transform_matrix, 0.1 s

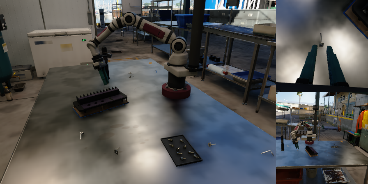R 391 -195 53, -23 23 -95, 57 82 6, 21. Camera 518 965 480, -25 -88 -40, -96 29 -2
matrix: -0.787 0.574 -0.225 0.391 0.528 0.817 0.233 -0.195 0.318 0.064 -0.946 0.053; gripper: 0.021

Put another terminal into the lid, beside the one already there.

matrix: -0.819 0.495 -0.290 0.393 0.461 0.869 0.180 -0.193 0.341 0.014 -0.940 0.042
